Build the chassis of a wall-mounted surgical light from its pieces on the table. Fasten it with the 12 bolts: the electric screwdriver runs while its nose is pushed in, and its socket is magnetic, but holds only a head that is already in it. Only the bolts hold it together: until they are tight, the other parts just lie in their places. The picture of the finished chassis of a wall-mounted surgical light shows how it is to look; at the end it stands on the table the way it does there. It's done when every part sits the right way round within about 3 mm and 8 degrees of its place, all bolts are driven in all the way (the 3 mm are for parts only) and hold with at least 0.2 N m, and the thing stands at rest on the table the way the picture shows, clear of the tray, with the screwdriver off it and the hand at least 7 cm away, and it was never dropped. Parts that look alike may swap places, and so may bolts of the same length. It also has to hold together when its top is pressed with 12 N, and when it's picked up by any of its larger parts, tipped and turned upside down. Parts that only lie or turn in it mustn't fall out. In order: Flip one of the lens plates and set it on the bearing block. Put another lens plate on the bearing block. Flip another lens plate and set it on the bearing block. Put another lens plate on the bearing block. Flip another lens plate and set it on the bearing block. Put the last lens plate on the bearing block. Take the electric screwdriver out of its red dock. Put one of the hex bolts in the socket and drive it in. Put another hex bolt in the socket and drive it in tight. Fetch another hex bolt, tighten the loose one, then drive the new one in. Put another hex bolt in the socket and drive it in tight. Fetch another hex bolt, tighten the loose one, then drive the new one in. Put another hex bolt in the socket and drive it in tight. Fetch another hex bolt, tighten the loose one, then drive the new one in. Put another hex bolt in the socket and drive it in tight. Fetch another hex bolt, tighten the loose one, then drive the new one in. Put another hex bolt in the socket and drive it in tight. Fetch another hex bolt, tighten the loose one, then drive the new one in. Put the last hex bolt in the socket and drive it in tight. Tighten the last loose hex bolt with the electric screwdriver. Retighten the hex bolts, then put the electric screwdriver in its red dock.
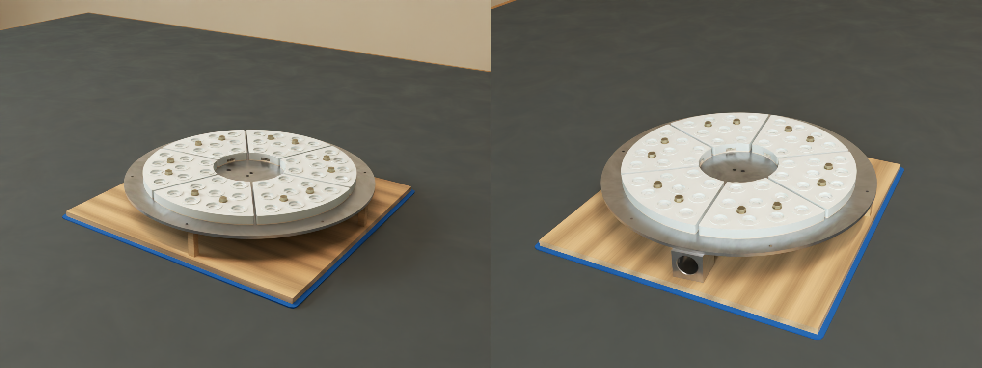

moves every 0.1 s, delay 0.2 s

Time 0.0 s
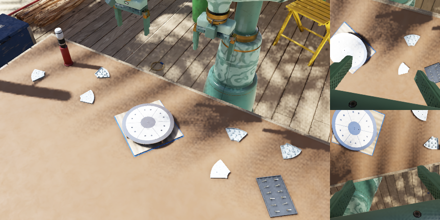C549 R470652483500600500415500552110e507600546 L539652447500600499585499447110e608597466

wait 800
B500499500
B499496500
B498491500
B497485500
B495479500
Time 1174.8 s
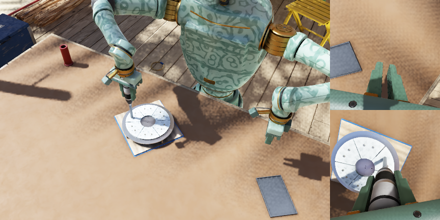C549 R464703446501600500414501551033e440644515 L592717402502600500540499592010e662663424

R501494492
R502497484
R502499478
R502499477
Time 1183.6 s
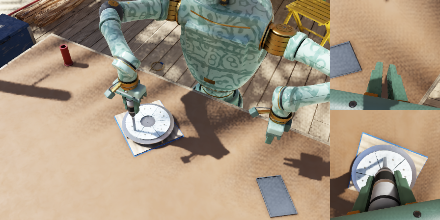C549 R469703429500600499414501551033e449645500 L592717402501600500540499592010e662663424

hold
hold
hold
hold
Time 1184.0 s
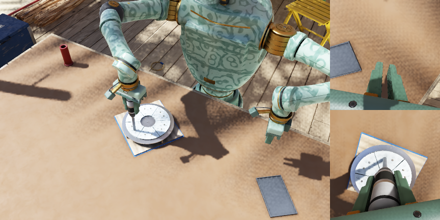C549 R469704429500600500414500551033e449645499 L592717402501600500540499592010e662663424

hold
hold
hold
hold
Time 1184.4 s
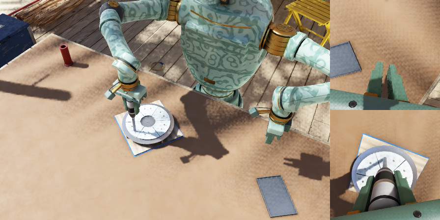C549 R468704429499600499414500551033e449645500 L592717402501600500540499592010e662663424

hold
hold
hold
hold
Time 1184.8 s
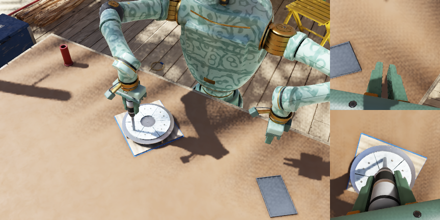C549 R468704429500600500414500551033e449645499 L592716402501600500540499592010e662663424

hold
hold
hold
hold
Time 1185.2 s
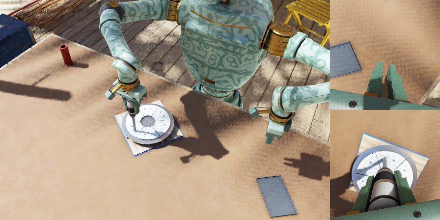C549 R468704429500600498414500551033e449645500 L592717402501600500540499592010e662663424

hold
hold
hold
hold
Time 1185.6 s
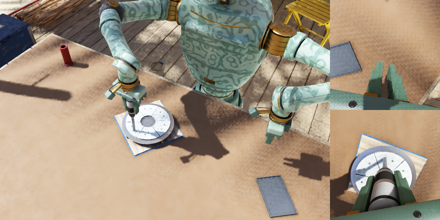C549 R468704429499600500414499551033e449645500 L592717402501600500540499592010e662663424

hold
hold
hold
hold
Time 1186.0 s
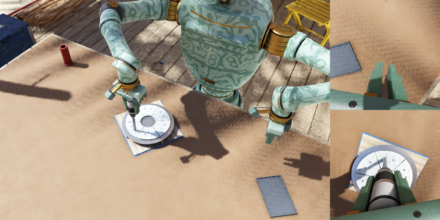C549 R469704429500600499414501551033e449645499 L592717402501600500540499592010e662663424

hold
hold
hold
hold
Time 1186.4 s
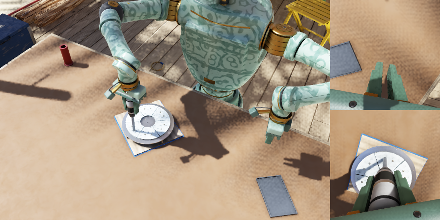C549 R468704429499600500414499551033e449645500 L592717402501600500540499592010e662663424

hold
hold
hold
hold
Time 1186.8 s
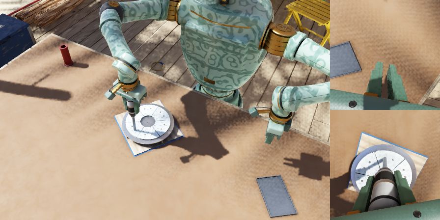C549 R469704429501600499414501551033e449645499 L592717402501600500540499592010e662663424

hold
hold
hold
hold
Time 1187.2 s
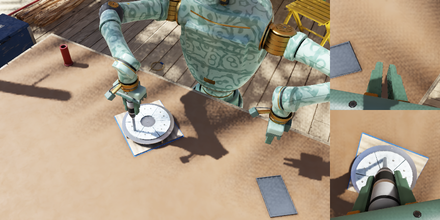C549 R469705429500600499414500551033e449645499 L592717402501600500540499592010e662663424

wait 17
R500502501
R500499501
R500497501
R500495501
R500492501
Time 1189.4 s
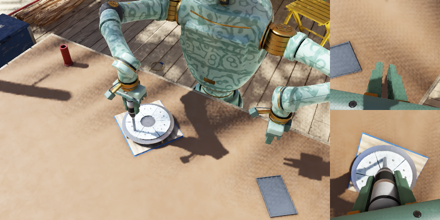C549 R469704429500600499414500551033e449645500 L592717402501600500540499592010e662663424

R500489501
R500492502
R500501502
R499506502
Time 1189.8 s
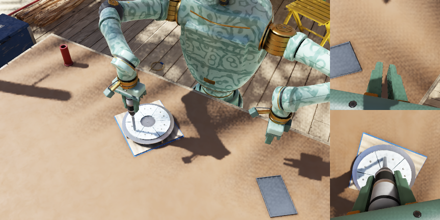C549 R468701429501600499414501551033e449644500 L592716402501600500540499592010e662663424

R499506502
R500503501
R501503501
R500505500
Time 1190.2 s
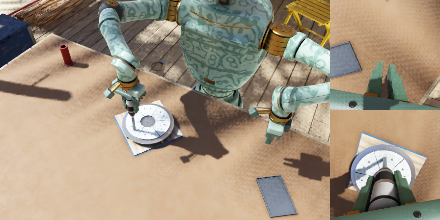C549 R468703430501600500414501551033e449645500 L592717402502600500540499592010e662663424

R500508501
R500508501
hold
hold
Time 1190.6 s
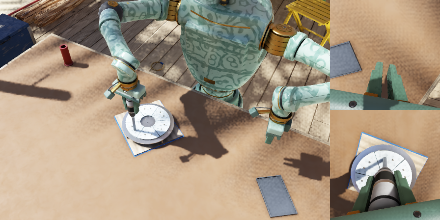C549 R468704429501600499414501551033e448645500 L592717402501600500540499592010e662663424

hold
hold
hold
hold
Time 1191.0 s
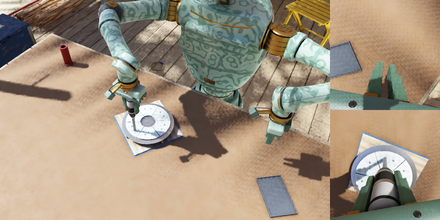C549 R468704429501600498414501551033e448646501 L592717402501600500540499592010e662663424

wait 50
R499501502
R499498502
R499496502
R500494502
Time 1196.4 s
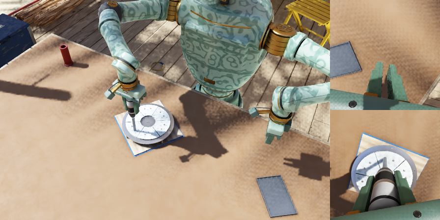C549 R468704429501600498414502551033e448646501 L592717402501600500540499592010e662663424

R500491502
R501489502
R506492498
R512495494
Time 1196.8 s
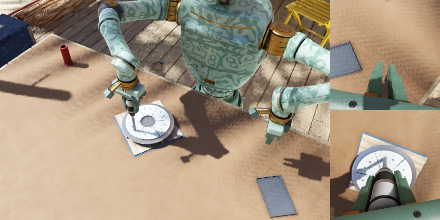C549 R468702429501600499414501551033e449644501 L592717402502600500540499592010e662663424

R519497490
R523498488
R520500490
R514501493
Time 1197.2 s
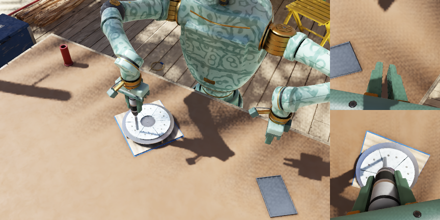C549 R473700427501600500414501551033e452643497 L592717402502600500540499592010e662663424

R507504497
R503506500
R501506501
R500504501
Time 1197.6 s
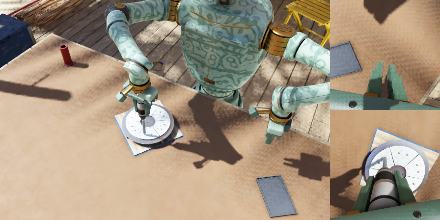C549 R479701423500600500414500551033e456643493 L592717402502600500540499592010e662663424

R500502501
R500503501
R500506501
R500509501
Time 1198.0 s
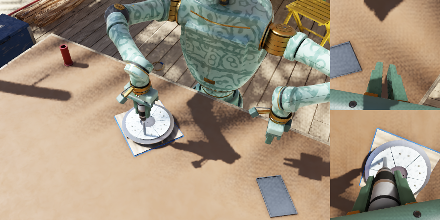C549 R479703423500600499414501551033e455644493 L592717402501600500540499592010e662663424

hold
hold
hold
hold
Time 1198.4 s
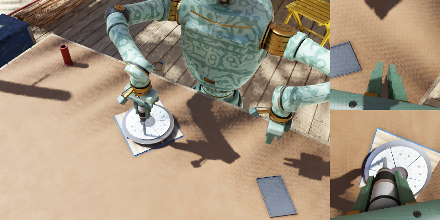C549 R479704423500600499414501551033e455645493 L592717402501600500540499592010e662663424

hold
hold
hold
hold
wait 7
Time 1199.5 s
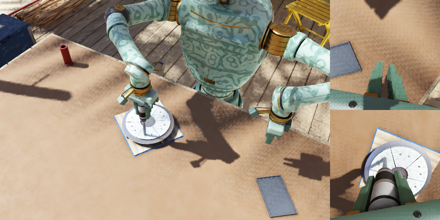C549 R479705423500600499414501551033e455645493 L592717402501600500540499592010e662663424

hold
hold
hold
hold
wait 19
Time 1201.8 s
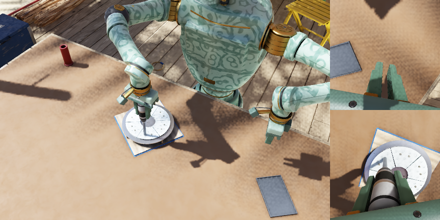C549 R479705423500600499414501551033e455645493 L592717402501600500540499592010e662663424

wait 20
R500501500
R500498500
R500495501
R500493501
